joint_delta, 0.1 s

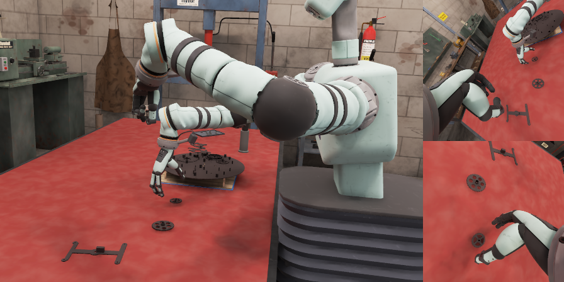R joints 69 22 -54 78 91 -106 47, 507 -18 63, -32 -34 -88, 61 64 -47, 72, tips 13 -1 105, 20 83 105, 5 84 105. L joints 62 86 -31 109 126 -82 18, 490 282 311, 0 0 -100, -70 71 0, 7, tips 14 -25 90, 15 -53 91, 5 -37 62. Torso joints 219. Base. Camera 209 1106 501, 16 -96 -25, -98 -17 5

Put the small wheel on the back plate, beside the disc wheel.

R431540537597428575434480t500511500i500488500m500488500 L502501500501501499502499t500500500i500500500m500500500 T499 B500500500
